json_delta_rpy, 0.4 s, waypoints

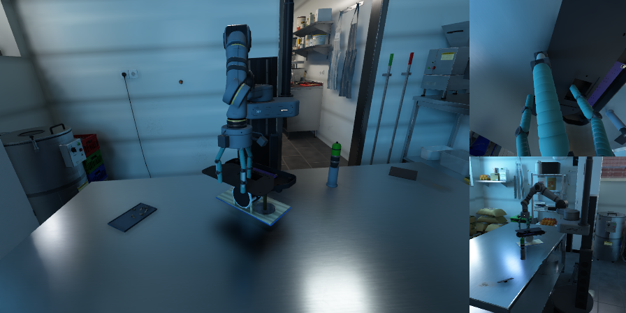R 600 -163 137, 3 -4 -100, -97 -25 -2, 108. Base. Camera 1291 -183 512, -93 2 -37, 4 100 -5

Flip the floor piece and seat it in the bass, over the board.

{"arm": {"position": {"x": -1.6, "y": 0.5, "z": 7.0}, "rotation": {"roll": 0.4, "pitch": -0.1, "yaw": 1.5}, "grip": 0.77}, "base": {"forward": 0.0, "left": 0.2, "turn_left": 0.0}}
